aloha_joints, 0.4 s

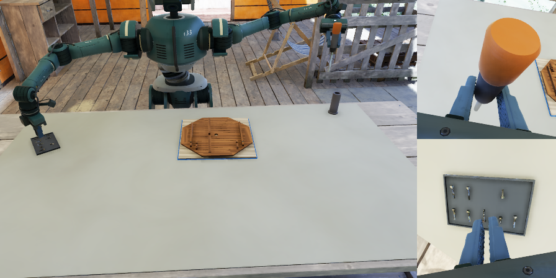R joints 82 70 -93 64 -95 90 38, 426 -585 66, -19 -10 -98, 67 72 -20, 8. L joints 77 122 -62 70 -45 80 -57, 235 702 354, 78 -15 -61, -18 -98 0, 29. Torso joints 326. Base. Camera 1610 95 793, -83 3 -55, 5 100 -1
[1.350, 2.132, -1.074, 1.225, -0.786, 1.401, -0.991, 0.27, 1.430, 1.221, -1.619, 1.117, -1.651, 1.565, 0.662, 0.08, 0.326, 0.000, 0.000, 0.000]

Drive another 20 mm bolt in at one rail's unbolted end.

[1.361, 2.193, -0.997, 1.508, -0.746, 1.389, -0.858, 0.00, 1.419, 1.209, -1.597, 1.083, -1.631, 1.549, 0.112, 0.08, 0.325, 0.000, 0.000, 0.000]
